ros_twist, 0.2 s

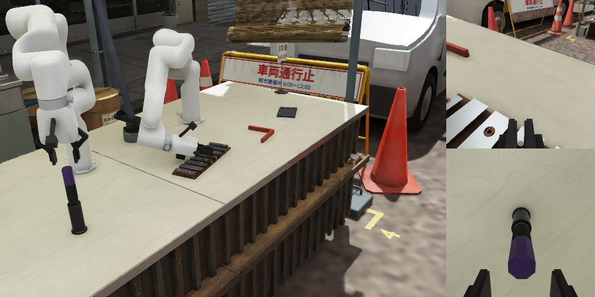R 435 -587 257, 0 0 -100, -68 -73 0, 54. L 433 23 46, 67 68 -29, 71 -71 0, 6. Camera 1492 -1143 757, -58 70 -41, 78 63 -3

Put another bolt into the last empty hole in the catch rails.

right_twist: {linear: {x: 0.000, y: 0.000, z: 0.000}, angular: {x: 0.00, y: 0.00, z: 0.00}}
right_gripper: {position: 0.054}
left_twist: {linear: {x: 0.000, y: 0.003, z: -0.006}, angular: {x: 0.00, y: 0.00, z: 0.00}}
left_gripper: {position: 0.000}
